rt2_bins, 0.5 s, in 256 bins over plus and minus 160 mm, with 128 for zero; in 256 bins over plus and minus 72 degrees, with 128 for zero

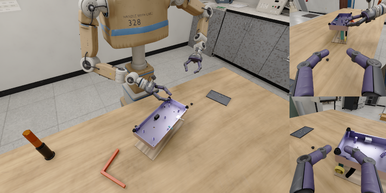R 440 -35 155, 73 61 -31, 65 -76 0, 27, tips 0 -22 146, 0 22 147. L 338 222 191, 55 -78 -31, -82 -57 0, 39, tips 0 28 146, 0 -28 147. Base. Camera 911 -445 717, -65 35 -68, 49 87 -2

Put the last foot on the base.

0 128 128 140 128 128 128 194 128 128 128 128 128 128 128 128 128 128 128 128 176 128 128 128 128 128 128 128 128 128
